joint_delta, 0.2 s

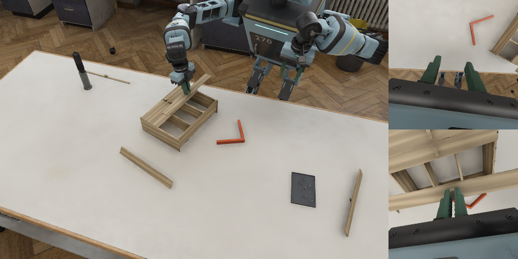R joints 130 22 -96 55 109 -90 128, 651 -169 206, -4 17 -98, -100 8 6, 7. L joints 145 40 -84 88 111 -107 -118, 518 220 370, 3 -8 -100, 15 -99 9, 48. Torso joints 364. Base. Camera 1469 438 1107, -54 -38 -75, -56 83 -2

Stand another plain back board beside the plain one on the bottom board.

R491474466477440507482493 L497547488533420491458502 B500500500
